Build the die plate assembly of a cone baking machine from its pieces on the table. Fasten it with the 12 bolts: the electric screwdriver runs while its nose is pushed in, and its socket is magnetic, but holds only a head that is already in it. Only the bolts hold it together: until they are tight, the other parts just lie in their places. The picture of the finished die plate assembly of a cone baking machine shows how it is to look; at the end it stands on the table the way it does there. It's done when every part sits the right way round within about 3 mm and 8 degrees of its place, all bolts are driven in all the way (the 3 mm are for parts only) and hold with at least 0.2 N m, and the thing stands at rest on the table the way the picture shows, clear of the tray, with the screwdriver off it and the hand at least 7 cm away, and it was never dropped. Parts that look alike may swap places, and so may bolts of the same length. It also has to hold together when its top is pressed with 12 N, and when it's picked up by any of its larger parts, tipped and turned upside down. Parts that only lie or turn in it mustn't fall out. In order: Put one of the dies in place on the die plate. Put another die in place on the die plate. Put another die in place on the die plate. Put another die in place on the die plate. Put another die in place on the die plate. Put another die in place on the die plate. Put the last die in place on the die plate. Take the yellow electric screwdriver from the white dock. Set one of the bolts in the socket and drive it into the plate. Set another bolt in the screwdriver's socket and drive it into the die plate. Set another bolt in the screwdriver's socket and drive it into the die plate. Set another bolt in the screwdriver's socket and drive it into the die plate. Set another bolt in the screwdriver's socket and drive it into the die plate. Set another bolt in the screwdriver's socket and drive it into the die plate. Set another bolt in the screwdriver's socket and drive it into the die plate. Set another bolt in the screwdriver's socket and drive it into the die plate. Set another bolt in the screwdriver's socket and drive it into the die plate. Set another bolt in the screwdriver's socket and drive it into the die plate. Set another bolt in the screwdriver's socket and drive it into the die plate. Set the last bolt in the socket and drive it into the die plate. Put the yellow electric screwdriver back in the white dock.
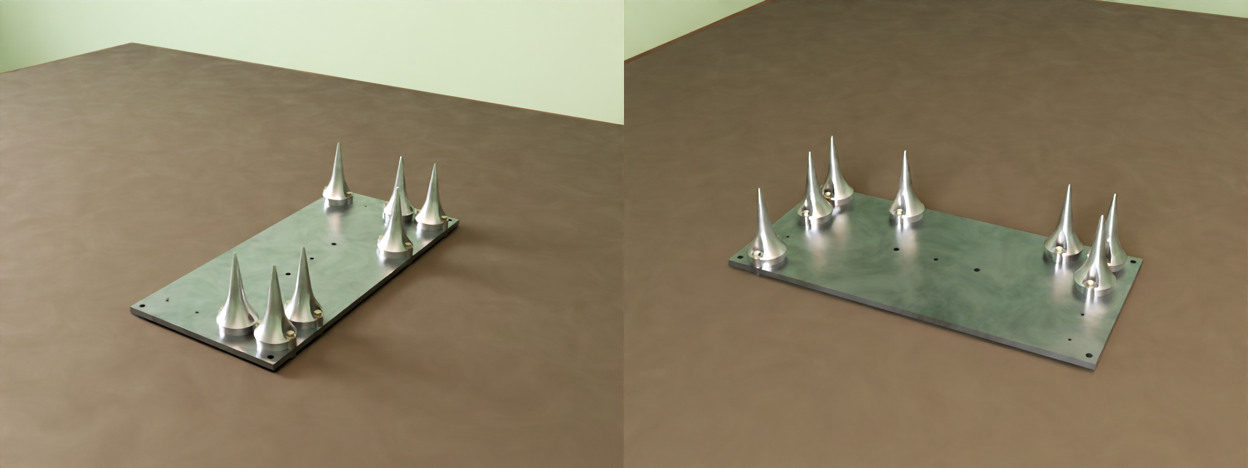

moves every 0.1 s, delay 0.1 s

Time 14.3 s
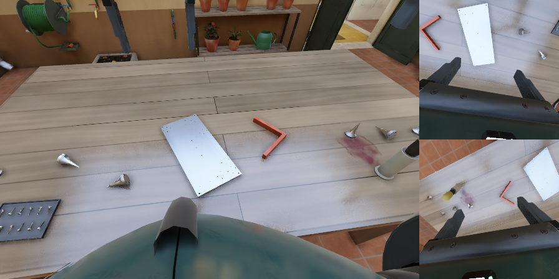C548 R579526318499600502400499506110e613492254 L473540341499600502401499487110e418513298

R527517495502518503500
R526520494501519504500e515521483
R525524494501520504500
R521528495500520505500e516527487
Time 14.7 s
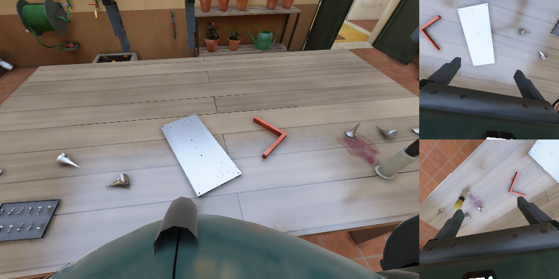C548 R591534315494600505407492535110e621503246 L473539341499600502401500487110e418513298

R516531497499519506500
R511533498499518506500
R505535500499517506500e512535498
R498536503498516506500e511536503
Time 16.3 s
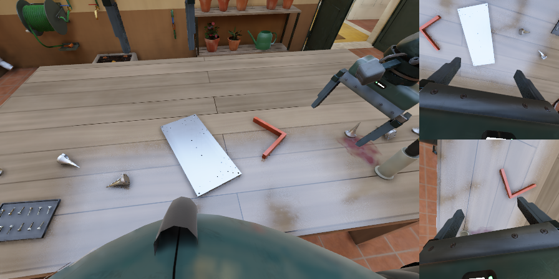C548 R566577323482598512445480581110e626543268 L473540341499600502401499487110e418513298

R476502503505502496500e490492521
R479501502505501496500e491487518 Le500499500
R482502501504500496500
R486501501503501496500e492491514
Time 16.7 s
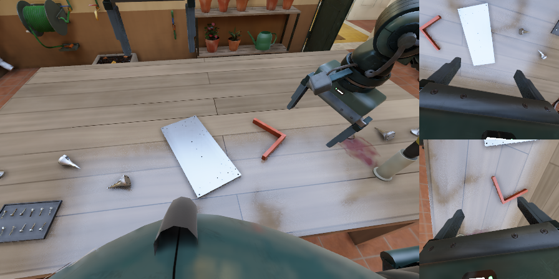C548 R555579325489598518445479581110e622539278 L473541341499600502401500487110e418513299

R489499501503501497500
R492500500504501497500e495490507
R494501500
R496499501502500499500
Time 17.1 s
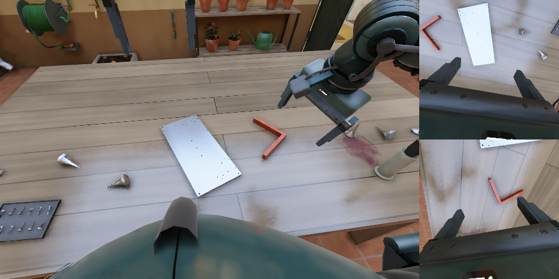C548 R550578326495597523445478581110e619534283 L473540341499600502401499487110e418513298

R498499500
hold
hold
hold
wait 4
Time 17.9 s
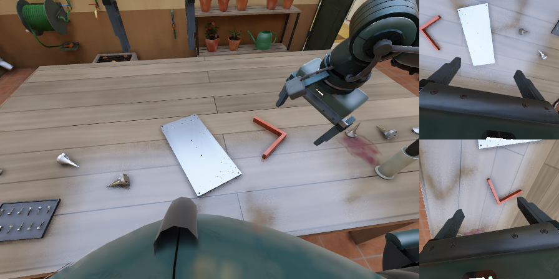C548 R549578326495597525445477580110e618533284 L473539341499600502401499487110e418513298

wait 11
R499500500499501500500 L498502500500499501460
R498499500498504501500 L494506499501498502460e493498497
R497496500496508504500 L486513497502495504460e485495493
R496493499494512506500 L476520496504491506460e478491488
R495491498492516507500 L468527496505489508463e474488484
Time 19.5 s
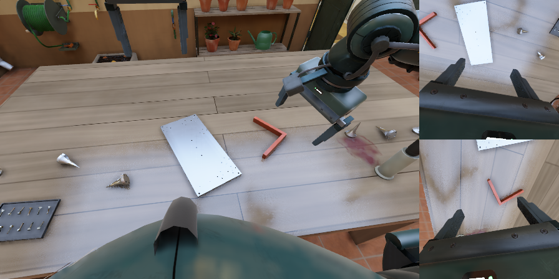C548 R548577325495597522450478584110e618533284 L470542340496600503401497484089e415512297

R493490499489519508500 L462532496506487510500e473490483
R492489499488521508500 L458534495507485511500
R492489498487522508500 L457534494508485511500
R492488497487523507500e495494505 L457534494509485510500
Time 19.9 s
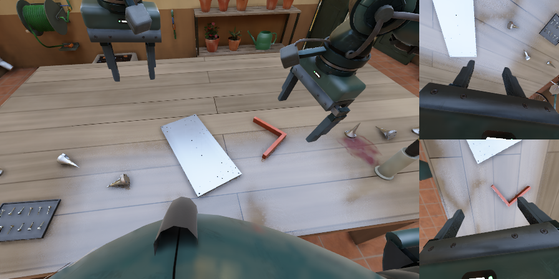C548 R545573325488599510476487596110e616532287 L455555339481598510407486465053e404509291

R493488497486523506500 L458533494510485510500e477507487
R493487498486522505500 L458533494510486510500
R493487498485522504500 L458533494511486510500
R493487498485522503500 L458535494511486509500
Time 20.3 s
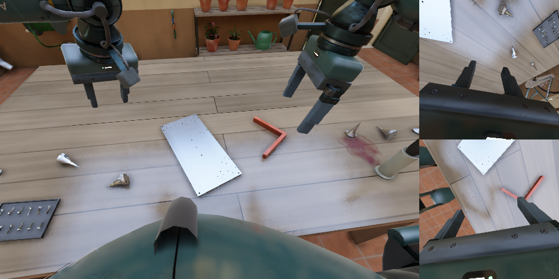C548 R541567323479598496510506599110e614529289 L437569336464592518420480444052e394512286

R493488498485521503500 L459535494512487509500
R493488498484521502500 L459535493513487509500
R493487499483521501500 L459535493514487509500
R493487499483521500500 L460534493514488508500
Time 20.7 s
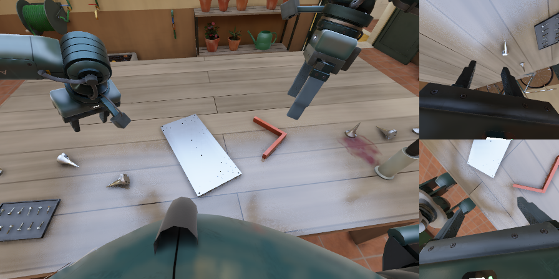C548 R537561322472594482539529587110e612528292 L420584333448582525436482426052e387519282

R493487499483520499500 L461533493514488508500
R493488498484519498500 L463530493514489507500
R493489498485516498500e494493505 L467527494513491506500
R494492499488513498500 L473522495510494505500
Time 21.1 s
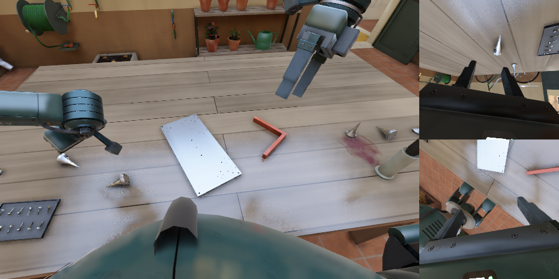C548 R533555322465588468562547563110e609526295 L404598330435570530451492413052e381527278

R496494500492509499500 L481515497507496503500
R498497499495505499500 L489509499504497502500
L495503500
R500500500
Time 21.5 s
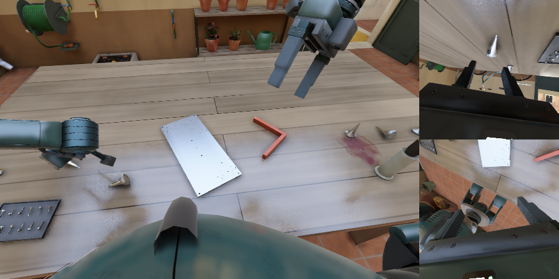C548 R531553322462584462571553546110e607525296 L395606329429562533458500409052e379532277

hold
hold
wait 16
L500501500
L497505501
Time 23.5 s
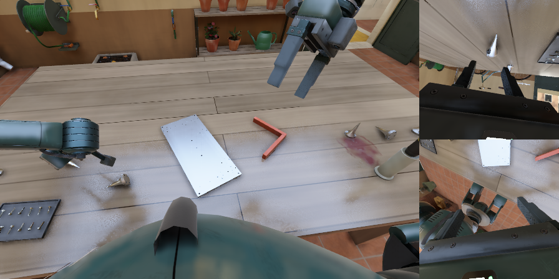C548 R531553322462584462571553546110e607525296 L395605329429562533458500409052e379532277

L493510502500499500500
L488518503500497500500
L485525505500497500500
L483527506500497500500
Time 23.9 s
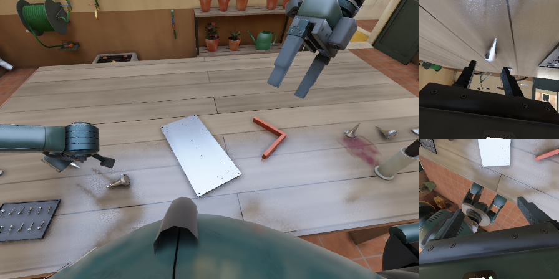C548 R531553322462584462571553546110e607525296 L391611330428562531461500408052e379534277

L483525506
L486519505500499500500
L491512502
L496505501
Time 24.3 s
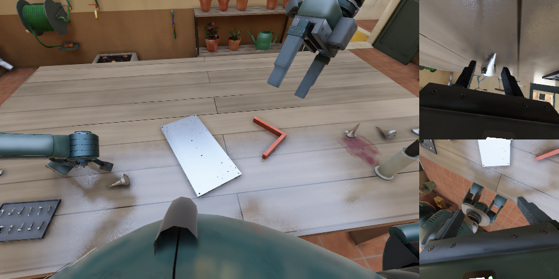C548 R531553322462584462571553546110e607525296 L385620333427562529463500407052e379539278

hold
hold
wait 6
L500500500500500500493
hold
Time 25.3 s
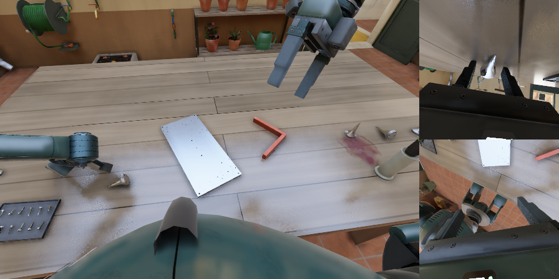C548 R531553322462584462571553546110e607525296 L384621333427562529463500407052e379540278

L500500500500500500493
L500500500500500500493
hold
L500500500500500500493
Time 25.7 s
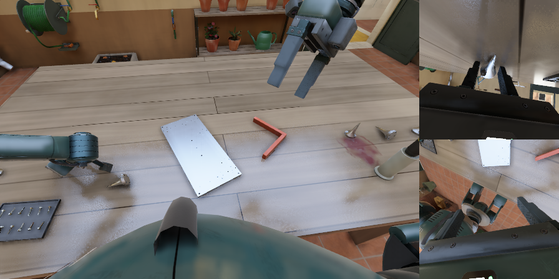C548 R531553322462584462571553546110e607525296 L384621333427562529463500407038e379540278

hold
L500500500500500500493
hold
L500500500500500500493
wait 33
L500499500
L500495501501500499500
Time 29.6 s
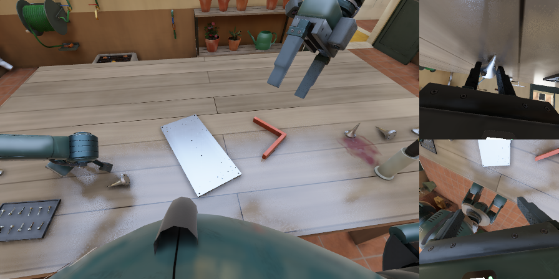C548 R531553322462584462571553546110e607525296 L384621333427562529463500407032e379540278

L499490504502499497500
L499485511503499493500
L498484520506497488500
L496484532509495480500
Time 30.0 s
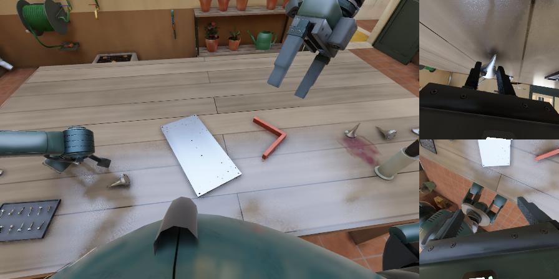C548 R531553322462584462571553546110e607525296 L384617336432566530464505407032e377537275

L494486542512494474500
L494487547512493469500
L494490547512491467500
L493491545511490466500
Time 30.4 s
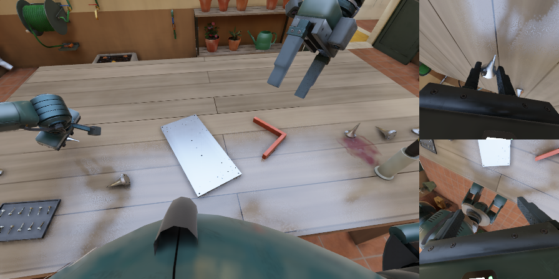C548 R531553322462584462571553546110e607525296 L382611353458583536481531407032e374537271

L491492537510490465500
L491496521509490465500
L493501502507489465500
L499507481505489464500
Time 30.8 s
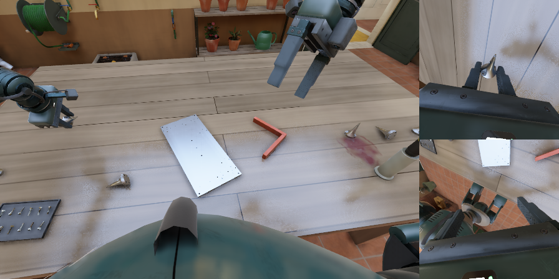C548 R531553322462584462571553546110e607525296 L379609365496590544515544411032e372542268

L505510466503490464500
L511511456501491464500
L515512452499492464500
L516514452498493465500
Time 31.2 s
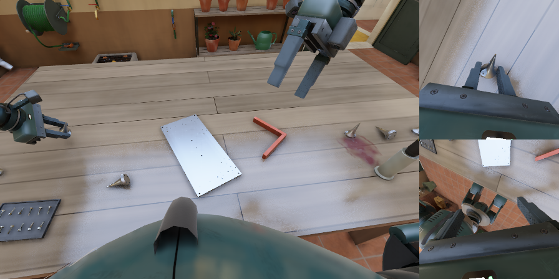C548 R531553322462584462571553546110e607525296 L380612354529582549544533417032e366547255

L515514457498494468500
L512514466497496475500
L509514476498498482500
L505512487499499490500
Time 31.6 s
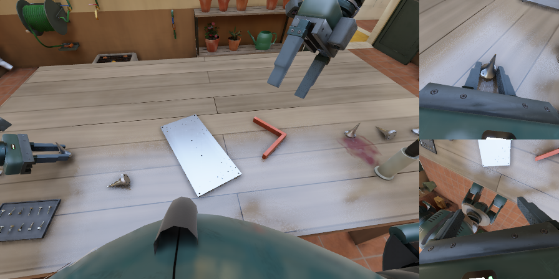C548 R531553322462584462571553546110e607525296 L386618335559563550562505421032e363552241

L502509494499500496500
hold
hold
hold
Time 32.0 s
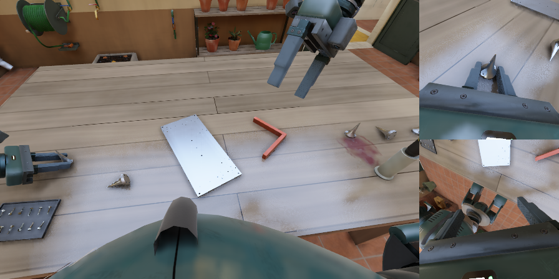C548 R531553322462584462571553546110e607525296 L387621333563559550562501422032e363553241

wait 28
L500501500500500500518
hold
hold
L500500500
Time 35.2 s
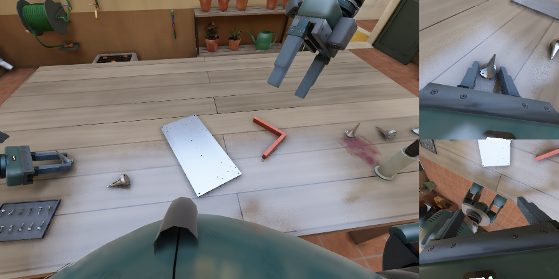C548 R531553322462584462571553546110e607525296 L387621333563559550562501422046e364553241

hold
hold
L500498500
L500495501
L500489502
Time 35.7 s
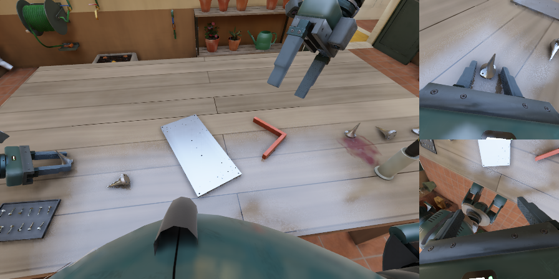C548 R531553322462584462571553546110e607525296 L387620333563559550562501422050e363553241

L500484503499500501500
L498481507496500504500
L496483515493500508500
L495485523490501512500e503491523
